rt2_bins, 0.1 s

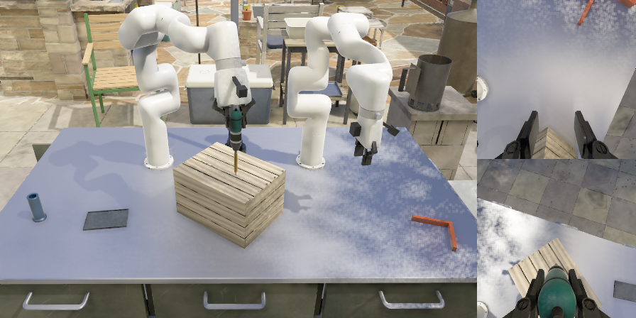R 486 4 419, 40 12 -91, 32 -95 1, 34. L 401 431 249, 0 0 -100, 98 17 0, 50. Camera 1581 5 976, -85 1 -53, 1 100 0

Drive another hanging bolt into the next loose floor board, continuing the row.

0 136 143 124 128 128 131 255 128 128 128 128 128 128 111
